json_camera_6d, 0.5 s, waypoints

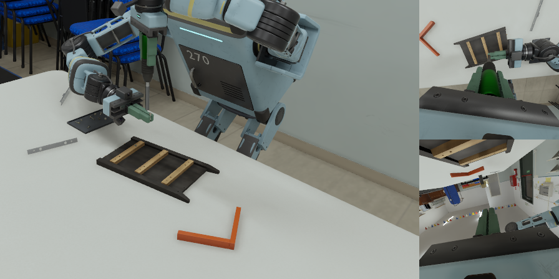R -169 -61 1189, 78 43 -46, 62 -36 70, 2. L -155 -205 1094, -8 86 50, -52 -46 72, 31. Base. Camera 1461, 8 -86 -50
{"right": {"position": [-0.169, -0.061, 1.189], "rotation": [-0.139, 0.827, 0.545, 0.615, -0.359, 0.702], "gripper": 0.002}, "left": {"position": [-0.155, -0.205, 1.094], "rotation": [-0.850, 0.202, -0.486, -0.520, -0.463, 0.717], "gripper": 0.031}, "base": [0.000, 0.000, 0.000]}

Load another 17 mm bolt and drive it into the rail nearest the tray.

{"right": {"position": [-0.169, -0.061, 1.189], "rotation": [-0.139, 0.827, 0.545, 0.615, -0.359, 0.702], "gripper": 0.000}, "left": {"position": [-0.150, -0.203, 1.098], "rotation": [-0.850, 0.200, -0.488, -0.521, -0.463, 0.717], "gripper": 0.000}, "base": [0.000, 0.000, 0.000]}
